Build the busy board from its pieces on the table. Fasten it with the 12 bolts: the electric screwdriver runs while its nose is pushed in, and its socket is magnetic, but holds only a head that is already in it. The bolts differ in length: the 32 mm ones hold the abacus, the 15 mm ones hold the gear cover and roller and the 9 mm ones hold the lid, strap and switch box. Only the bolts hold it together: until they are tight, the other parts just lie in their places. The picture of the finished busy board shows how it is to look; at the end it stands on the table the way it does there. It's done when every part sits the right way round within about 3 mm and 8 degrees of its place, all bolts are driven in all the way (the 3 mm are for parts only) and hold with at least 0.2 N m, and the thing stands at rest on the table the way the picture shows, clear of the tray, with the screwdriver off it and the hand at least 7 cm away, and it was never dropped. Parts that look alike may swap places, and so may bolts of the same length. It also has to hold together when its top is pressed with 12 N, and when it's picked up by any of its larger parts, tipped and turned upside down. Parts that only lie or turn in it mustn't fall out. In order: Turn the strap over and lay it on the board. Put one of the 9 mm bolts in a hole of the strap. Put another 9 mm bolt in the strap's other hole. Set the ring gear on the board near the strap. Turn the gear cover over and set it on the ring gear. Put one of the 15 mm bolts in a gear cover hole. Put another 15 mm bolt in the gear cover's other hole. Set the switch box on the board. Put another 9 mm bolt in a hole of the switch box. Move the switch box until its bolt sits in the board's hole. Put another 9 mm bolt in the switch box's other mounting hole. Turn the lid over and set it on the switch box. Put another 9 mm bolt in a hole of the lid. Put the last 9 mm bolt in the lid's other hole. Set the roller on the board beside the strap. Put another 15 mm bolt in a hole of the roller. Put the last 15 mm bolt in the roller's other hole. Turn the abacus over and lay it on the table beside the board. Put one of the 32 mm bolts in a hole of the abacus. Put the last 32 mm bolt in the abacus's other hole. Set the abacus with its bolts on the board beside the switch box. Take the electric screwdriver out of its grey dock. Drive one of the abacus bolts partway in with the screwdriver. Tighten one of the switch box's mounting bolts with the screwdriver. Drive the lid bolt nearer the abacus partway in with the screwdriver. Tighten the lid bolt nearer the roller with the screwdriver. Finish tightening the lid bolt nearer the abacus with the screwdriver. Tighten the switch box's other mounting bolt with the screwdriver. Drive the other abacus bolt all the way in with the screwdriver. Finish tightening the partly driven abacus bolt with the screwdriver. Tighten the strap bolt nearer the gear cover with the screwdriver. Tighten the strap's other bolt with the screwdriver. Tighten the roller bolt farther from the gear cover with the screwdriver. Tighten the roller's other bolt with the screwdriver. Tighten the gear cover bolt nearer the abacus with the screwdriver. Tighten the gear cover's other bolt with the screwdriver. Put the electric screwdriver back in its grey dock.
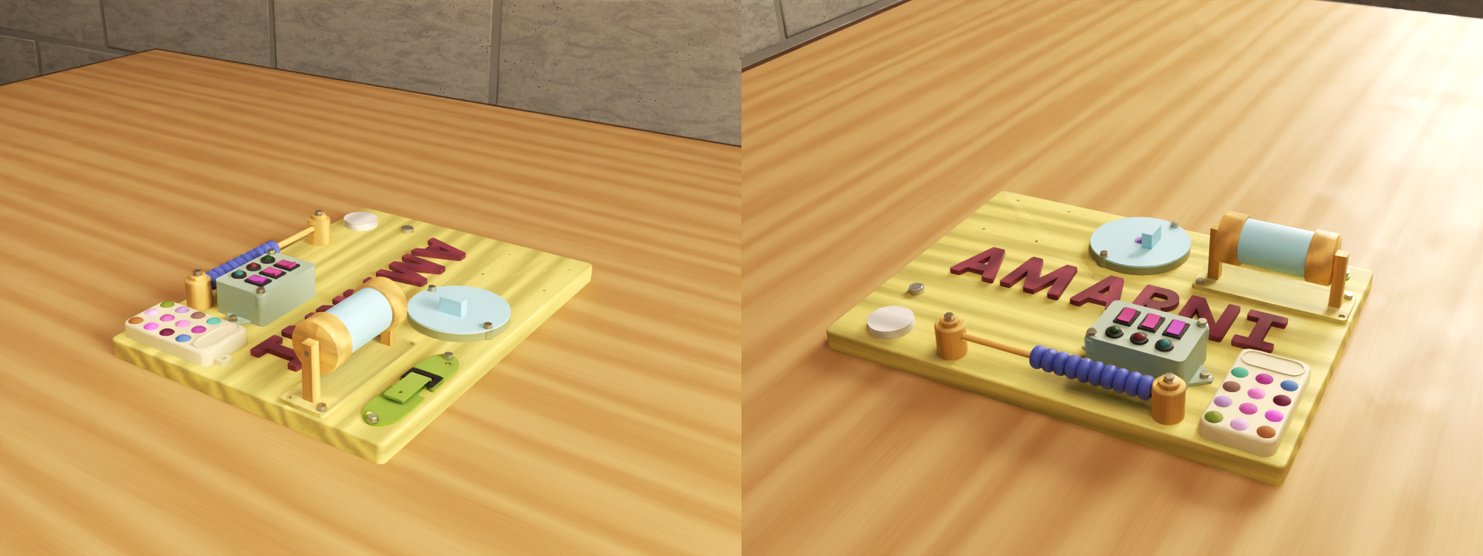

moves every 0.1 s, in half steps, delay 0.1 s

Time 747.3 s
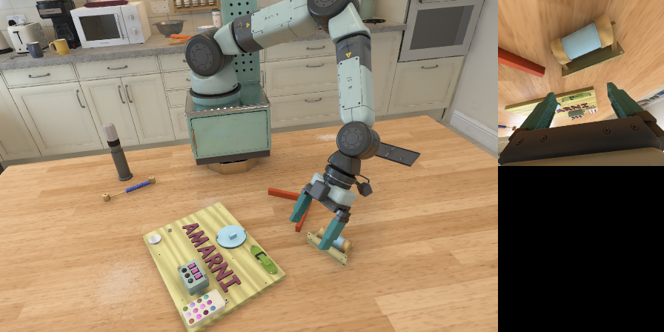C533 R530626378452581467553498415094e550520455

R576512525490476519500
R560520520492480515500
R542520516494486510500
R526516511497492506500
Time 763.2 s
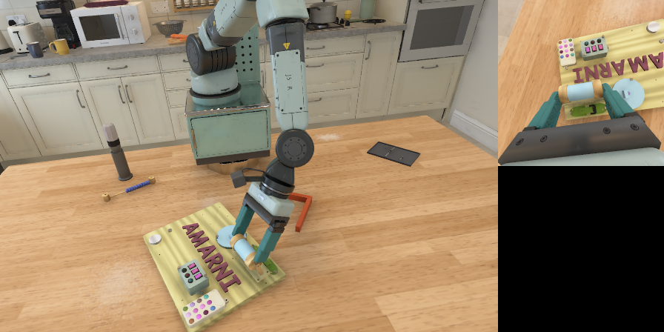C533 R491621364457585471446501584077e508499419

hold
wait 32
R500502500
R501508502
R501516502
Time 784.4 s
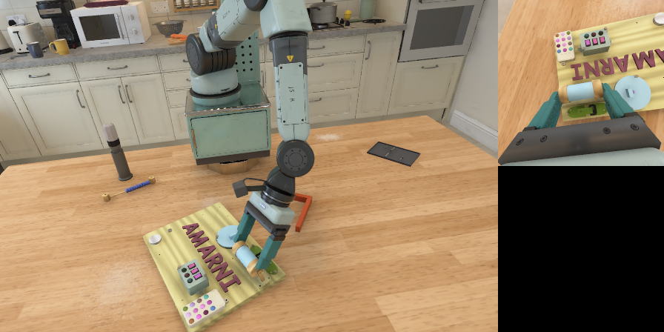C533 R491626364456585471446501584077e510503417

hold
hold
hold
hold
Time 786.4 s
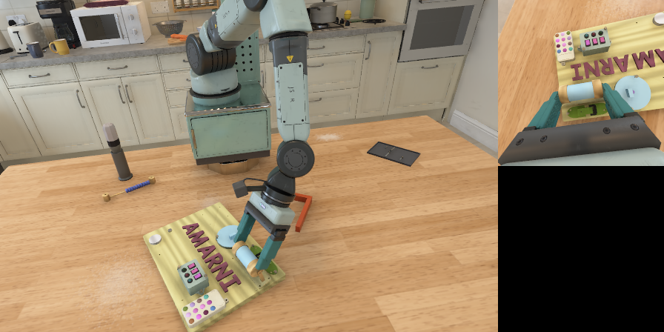C533 R491626364456585471446500584077e510503417

hold
hold
hold
hold
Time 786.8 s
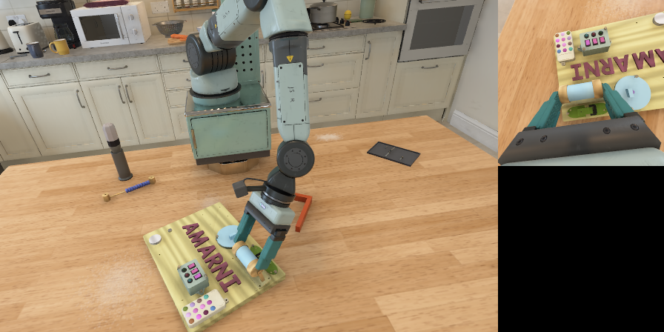C533 R491626364456585471446500584077e510503417

hold
hold
hold
hold
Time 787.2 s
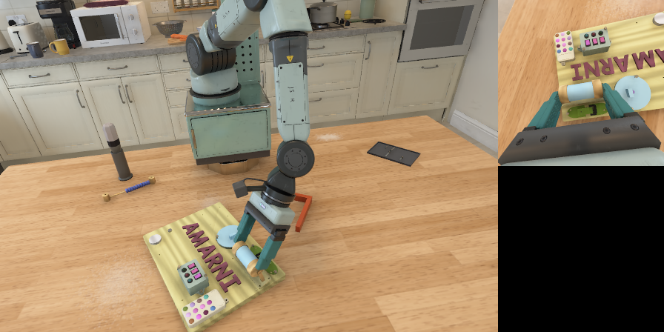C533 R491626364456585471446500584077e510503417

hold
hold
hold
hold
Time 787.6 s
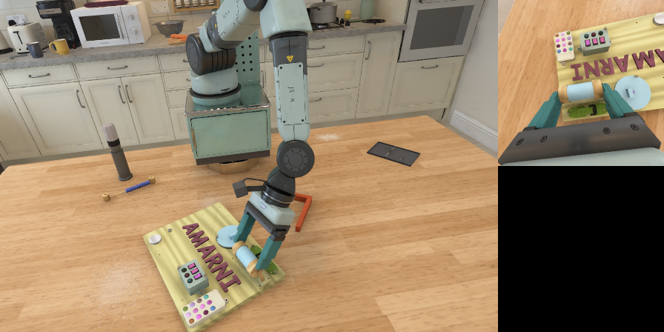C533 R491626364456585471446500584077e510503417

hold
hold
hold
hold
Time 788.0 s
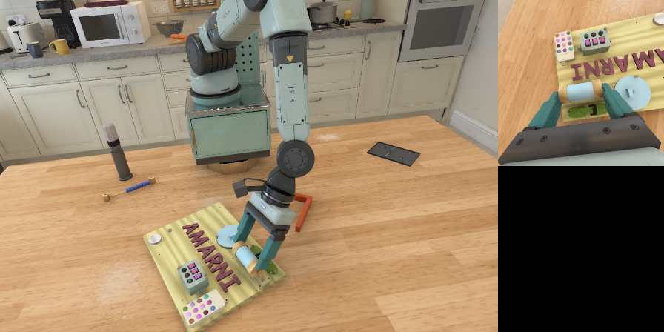C533 R491626364456585471446500584077e510503417

R500500500
R502498499
R501500497
hold
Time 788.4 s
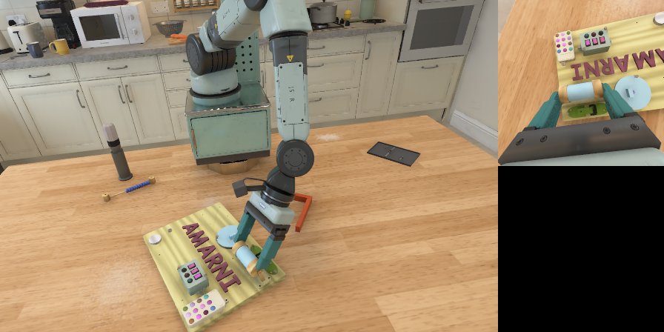C533 R491626364457585471446501584077e511503417

R498502501
R499502503
R497502504
R497502504
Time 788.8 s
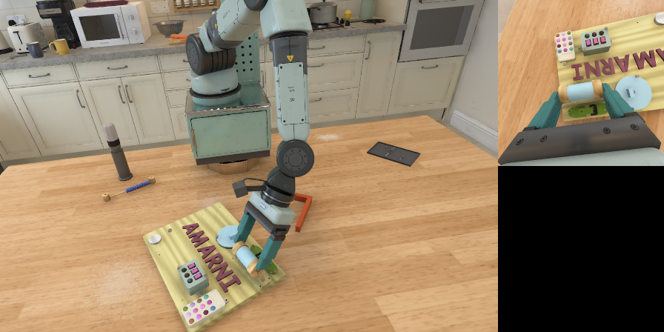C533 R491626364457585471446501584077e511503417

R496504502
R496504500
R496506497
hold
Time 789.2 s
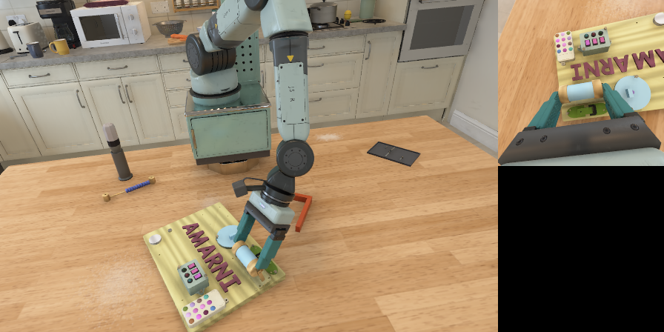C533 R491626364456585471446501584077e510503417

hold
R500504500
hold
R501504502
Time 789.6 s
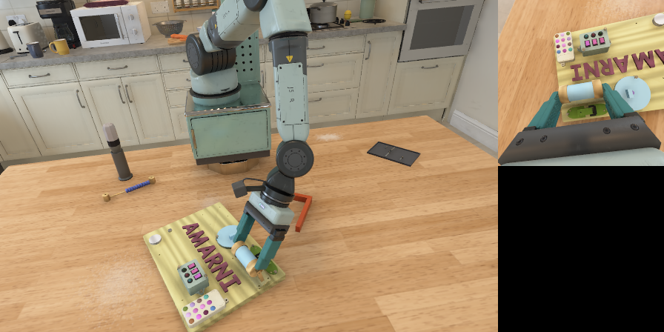C533 R490626364456585471446501584077e511503417

hold
R500506500
hold
hold
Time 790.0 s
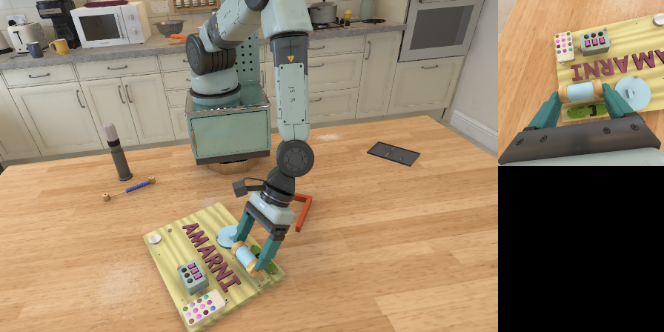C533 R491626364456585471446501584077e511503417

hold
hold
hold
hold
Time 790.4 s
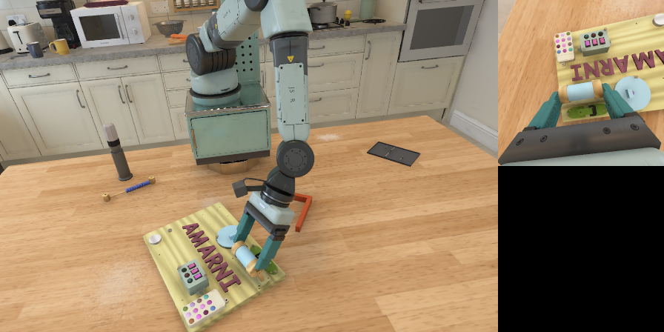C533 R491626364456585471446501584077e511503417

hold
hold
hold
hold
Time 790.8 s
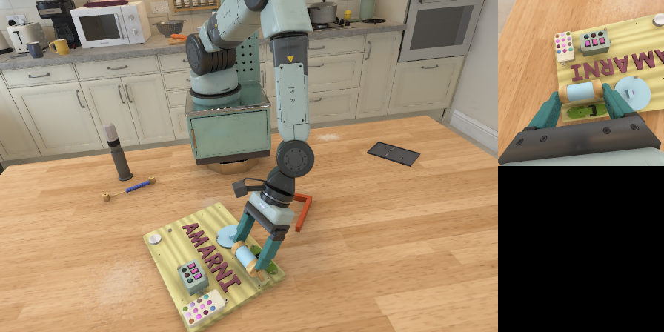C533 R491626364456585471446501584077e511503417

hold
hold
hold
hold
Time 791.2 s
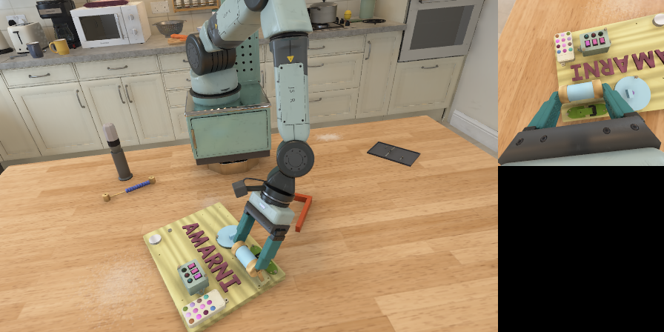C533 R491626364456585471446501584077e511503417

hold
hold
hold
hold
